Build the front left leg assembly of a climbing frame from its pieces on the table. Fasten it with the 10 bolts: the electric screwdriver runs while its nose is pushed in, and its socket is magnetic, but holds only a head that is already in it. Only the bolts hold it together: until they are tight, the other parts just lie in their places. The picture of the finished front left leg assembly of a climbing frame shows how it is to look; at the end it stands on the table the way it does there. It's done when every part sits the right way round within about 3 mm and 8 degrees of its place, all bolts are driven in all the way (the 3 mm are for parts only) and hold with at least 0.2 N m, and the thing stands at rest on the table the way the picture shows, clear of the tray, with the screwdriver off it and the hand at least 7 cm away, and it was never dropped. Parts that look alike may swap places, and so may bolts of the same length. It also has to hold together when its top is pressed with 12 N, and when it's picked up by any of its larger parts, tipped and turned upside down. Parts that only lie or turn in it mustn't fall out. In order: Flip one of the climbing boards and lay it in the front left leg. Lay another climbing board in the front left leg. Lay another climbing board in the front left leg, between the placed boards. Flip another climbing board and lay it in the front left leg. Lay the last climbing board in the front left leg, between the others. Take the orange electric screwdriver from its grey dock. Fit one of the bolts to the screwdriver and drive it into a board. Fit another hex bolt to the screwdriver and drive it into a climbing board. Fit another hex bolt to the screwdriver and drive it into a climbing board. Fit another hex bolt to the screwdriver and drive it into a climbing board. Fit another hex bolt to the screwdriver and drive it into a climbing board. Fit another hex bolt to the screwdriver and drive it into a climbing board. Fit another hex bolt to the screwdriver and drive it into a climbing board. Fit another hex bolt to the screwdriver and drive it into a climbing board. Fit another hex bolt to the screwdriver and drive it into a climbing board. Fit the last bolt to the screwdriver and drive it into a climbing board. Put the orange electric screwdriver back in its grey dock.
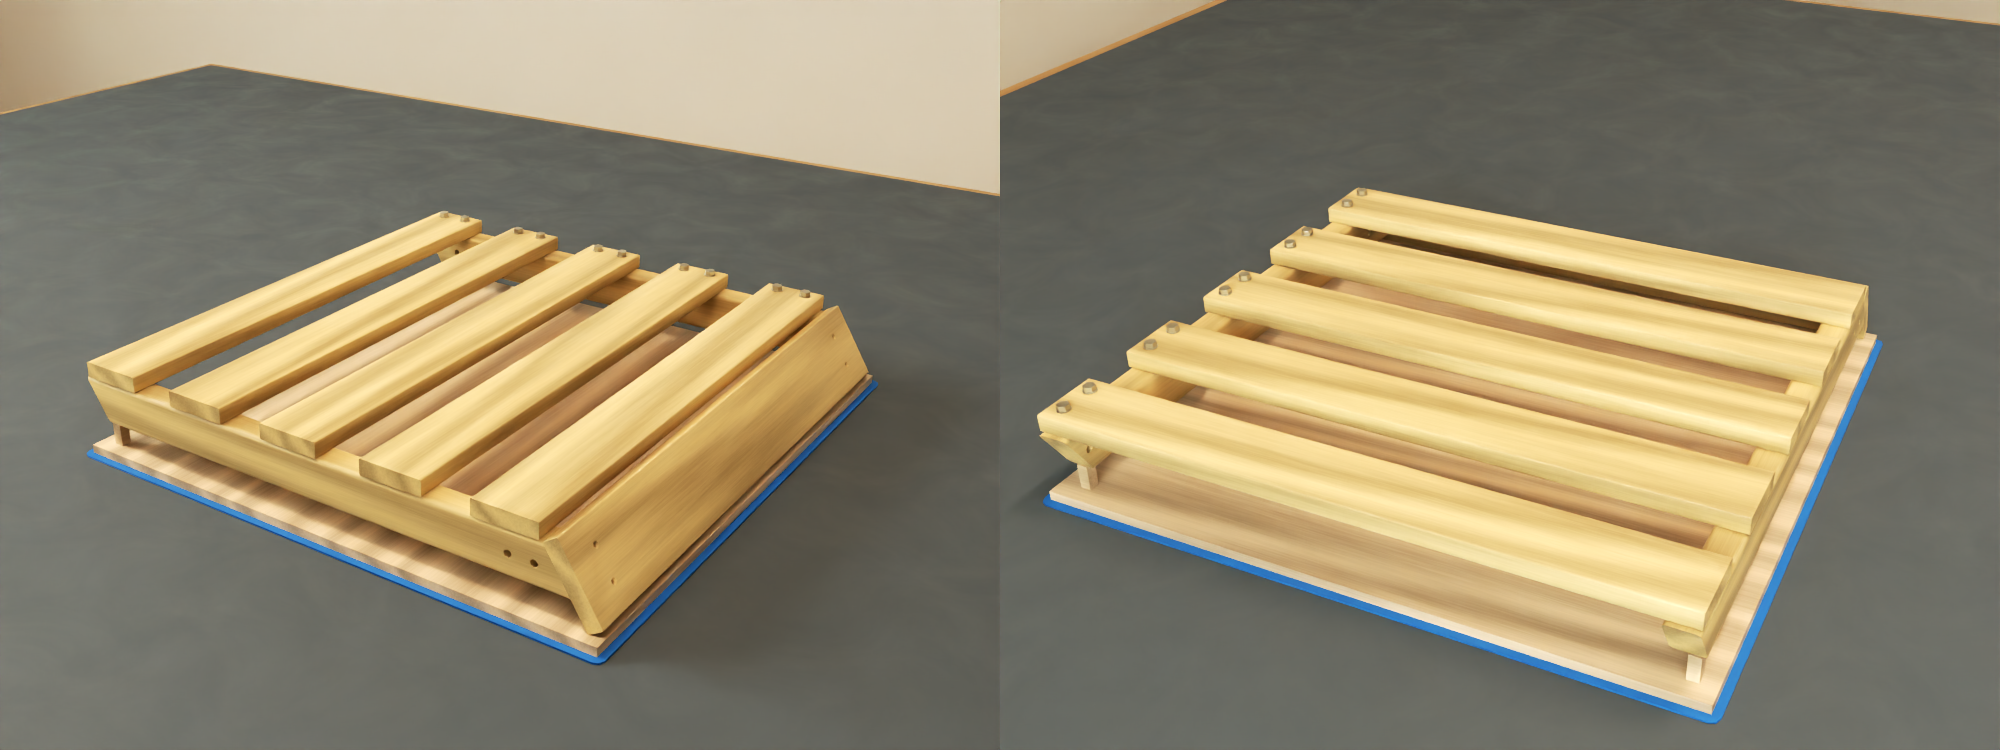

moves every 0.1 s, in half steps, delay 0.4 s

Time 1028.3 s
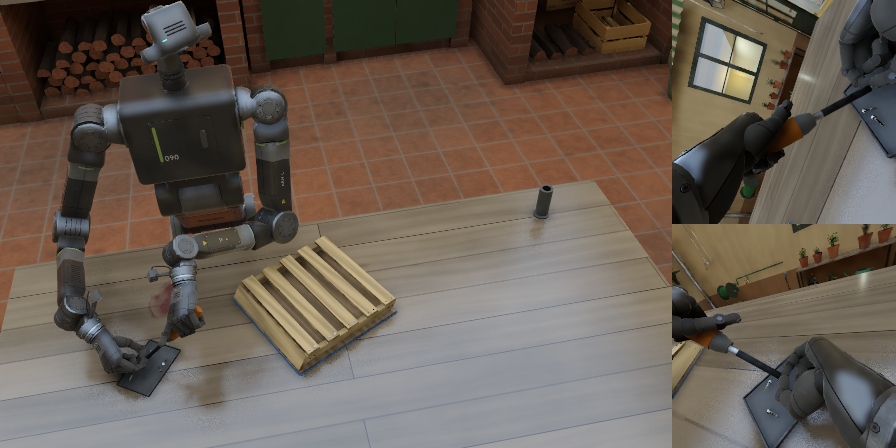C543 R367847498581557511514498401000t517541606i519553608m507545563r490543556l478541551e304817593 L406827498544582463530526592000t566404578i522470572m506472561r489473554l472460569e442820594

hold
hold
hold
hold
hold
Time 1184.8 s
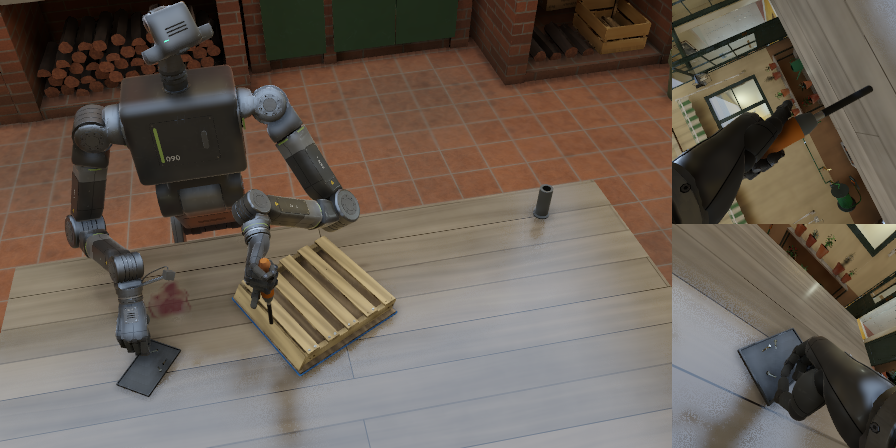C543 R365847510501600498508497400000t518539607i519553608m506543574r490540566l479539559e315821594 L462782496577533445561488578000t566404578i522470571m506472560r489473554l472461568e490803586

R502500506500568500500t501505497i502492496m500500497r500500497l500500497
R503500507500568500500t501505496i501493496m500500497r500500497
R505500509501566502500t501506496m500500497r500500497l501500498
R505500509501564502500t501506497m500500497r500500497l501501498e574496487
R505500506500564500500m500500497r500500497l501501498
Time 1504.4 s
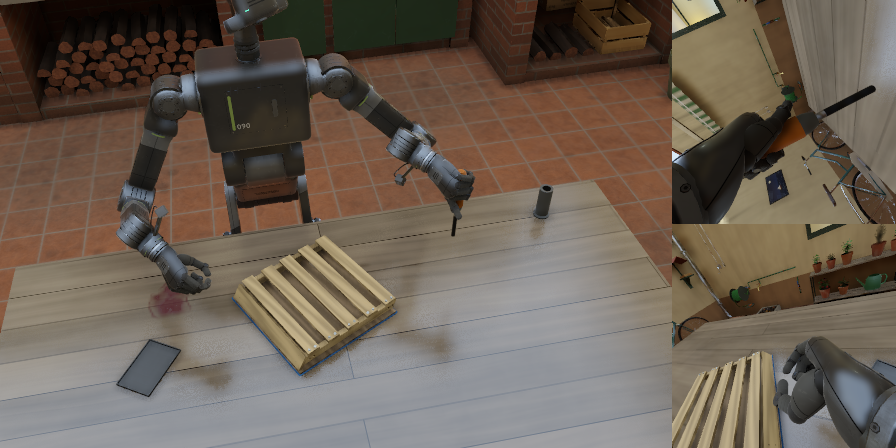C543 R412809532581557511514499401002t518535606i518560608m506543574r490540566l478539559e348814619 L584778574595532508496489599000t565404579i521470571m506472560r489473553l473467562e551801659

B469566499
B469565499
B470562499
B472558500
B474554500
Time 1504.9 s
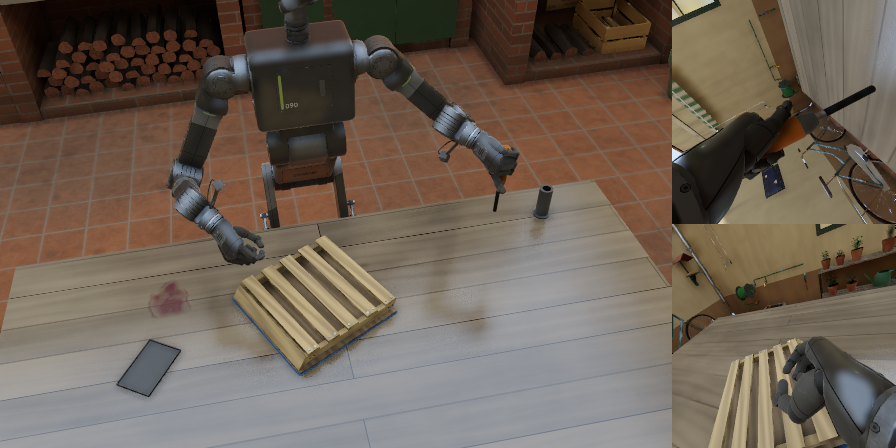C543 R443809556581557511514499401002t518535606i518560608m506543574r490540566l478539559e379814643 L616778597595532508496489599000t565404579i521470571m506472560r489473553l473467562e583801682

B476549500
B478545499
B481539499
B484534499
B487527500
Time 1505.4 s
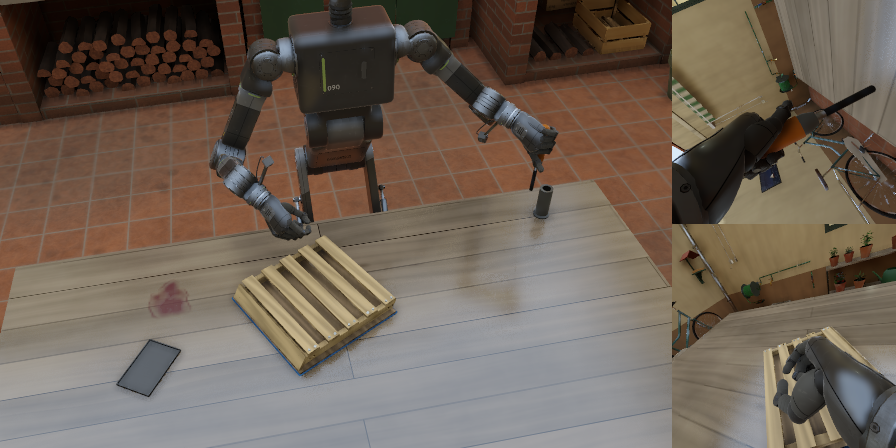C543 R471809576581557510514498401002t518535606i518560608m506543574r490540566l478539559e408814663 L644778617595532507496489599000t565404579i521470571m506472560r489473553l473467562e611801702

B490520500
B493514500
B497507500
hold
hold
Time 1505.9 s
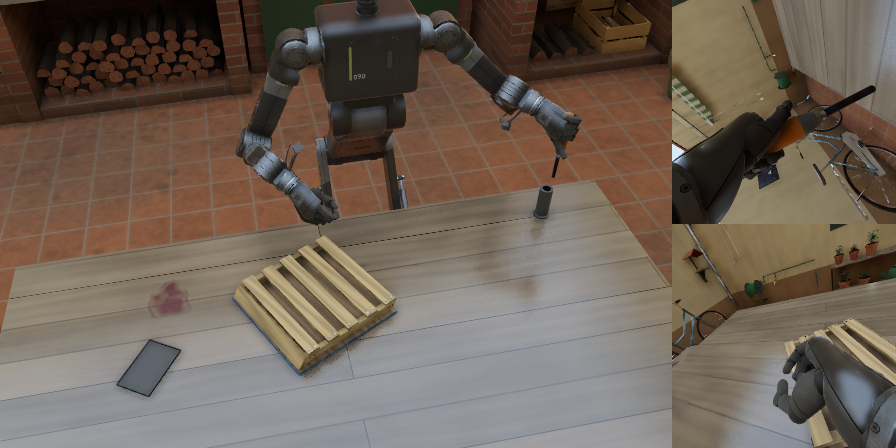C543 R489809589581557510513498401002t518535606i518560608m506543574r490540566l478539559e425814676 L661778630595532507496489599000t565404579i521470571m506472560r489473553l473467562e629801715

hold
hold
hold
hold
hold
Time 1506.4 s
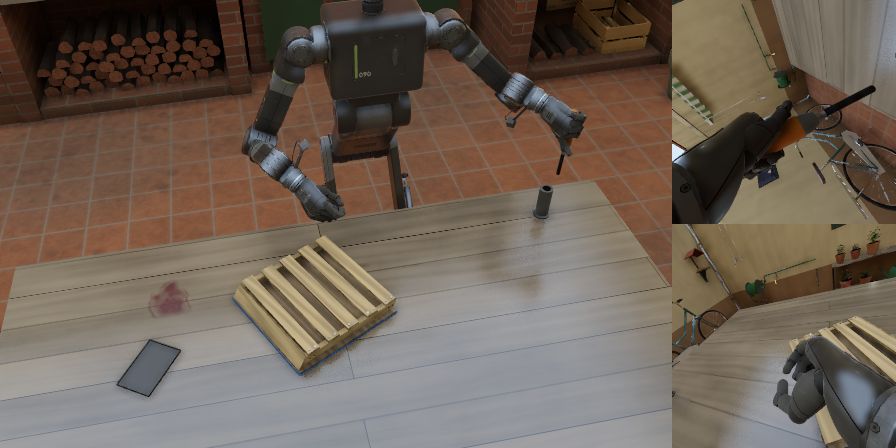C543 R491809591581557510513499401002t518535606i518560608m506543574r490540566l478539559e429814679 L664777632595532507496489599000t565404579i521470571m506472560r489473553l473467562e632801717

hold
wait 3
L496500498500502500500
L488504494501504502500
L480514491501508502500
L476522486500510503500
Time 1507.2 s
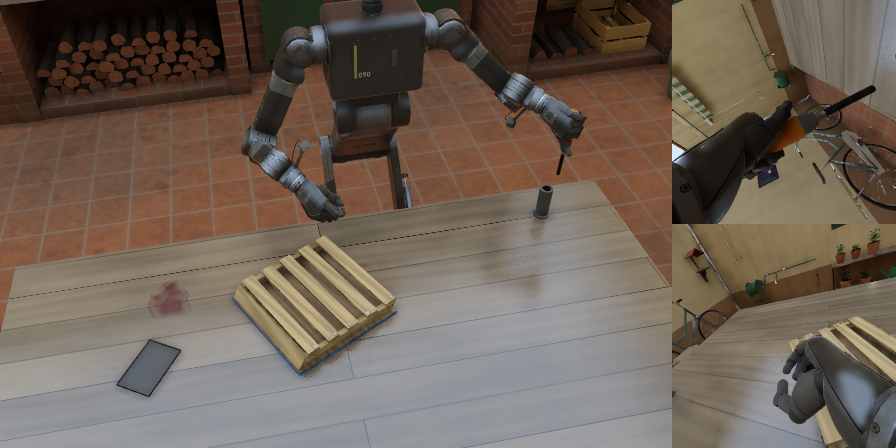C543 R492809591581557510514499401002t518535606i518560608m506543574r490540566l478539559e429814678 L664778632595532507496489599000t565404579i521470571m506472560r489473553l473467562e632801717

L478526489500510503500
L485522494
L492514499500502500500
L496508498
L499500498
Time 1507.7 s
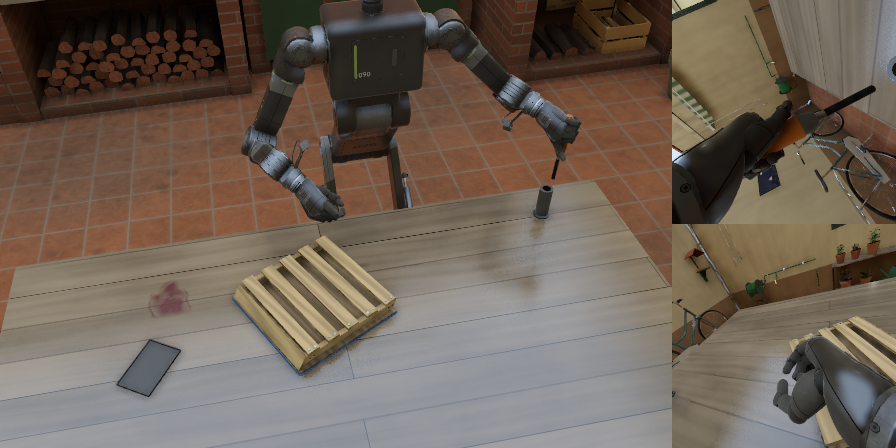C543 R492809591581557510514499401002t518535606i518560608m506543574r490540566l478539559e429814678 L660781630595532502502488599000t565404579i521470571m506472560r489473553l473467562e631802718

hold
hold
hold
hold
hold
hold
